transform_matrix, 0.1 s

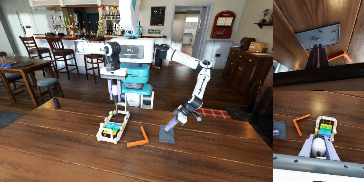R 511 9 291, -1 0 -100, 0 -100 0, 34. L 416 313 46, -4 -49 -87, 100 -9 0, 6. Base. Camera 1101 245 644, -88 -18 -45, -20 98 1
right matrix: 1.000 -0.003 -0.008 0.511 -0.003 -1.000 0.002 0.009 -0.008 -0.002 -1.000 0.291; gripper: 0.034
left matrix: 0.076 0.996 -0.041 0.416 0.865 -0.087 -0.494 0.313 -0.496 0.002 -0.868 0.046; gripper: 0.006
base: 0.000 0.000 0.000

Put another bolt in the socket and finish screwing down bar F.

right matrix: 1.000 -0.003 -0.008 0.511 -0.003 -1.000 0.002 0.009 -0.008 -0.002 -1.000 0.292; gripper: 0.024
left matrix: 0.099 0.994 -0.054 0.418 0.863 -0.113 -0.493 0.312 -0.496 0.002 -0.868 0.041; gripper: 0.008
